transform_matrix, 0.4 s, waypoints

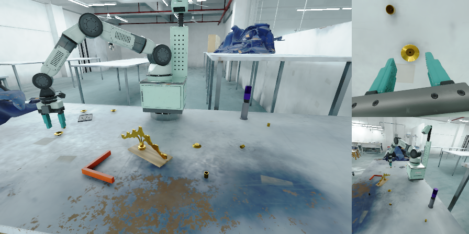R 359 -479 56, 0 0 -100, -26 97 0, 56. Camera 1032 231 401, -92 -14 -36, -15 99 0
matrix: -0.967 -0.256 -0.002 0.359 -0.256 0.967 0.004 -0.479 0.001 0.005 -1.000 0.056; gripper: 0.056

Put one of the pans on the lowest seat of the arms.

matrix: -0.967 -0.255 -0.002 0.363 -0.255 0.967 0.003 -0.478 0.001 0.004 -1.000 0.017
